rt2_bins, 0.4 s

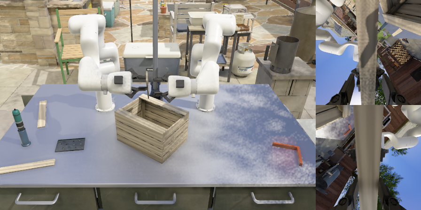R 487 -57 404, 0 100 0, -70 0 71, 41. L 450 13 364, 0 -100 0, 71 0 -71, 58. Camera 1581 5 976, -85 1 -53, 1 100 0

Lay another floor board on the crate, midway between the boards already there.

0 128 128 128 128 128 128 161 127 110 128 126 130 130 90
